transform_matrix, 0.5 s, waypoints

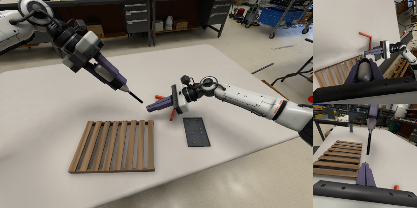R 513 38 86, -1 87 -50, 100 1 0, 2. L 512 148 227, 0 -59 -81, 0 -81 59, 36. Base. Head 1 48. Camera 149 2 521, 67 2 -74, 2 -100 0
right matrix: -0.001 1.000 -0.011 0.513 0.499 0.010 0.867 0.038 0.867 -0.004 -0.499 0.086; gripper: 0.002
left matrix: 1.000 -0.002 0.001 0.512 -0.001 -0.811 -0.585 0.148 0.002 0.585 -0.811 0.227; gripper: 0.036
base: 0.000 0.000 0.000
head: 0.023 0.838

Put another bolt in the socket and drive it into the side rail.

right matrix: 0.004 1.000 -0.003 0.524 0.476 0.001 0.879 0.046 0.879 -0.005 -0.476 0.096; gripper: 0.000
left matrix: 1.000 -0.003 0.001 0.511 -0.001 -0.810 -0.586 0.148 0.002 0.586 -0.810 0.228; gripper: 0.026
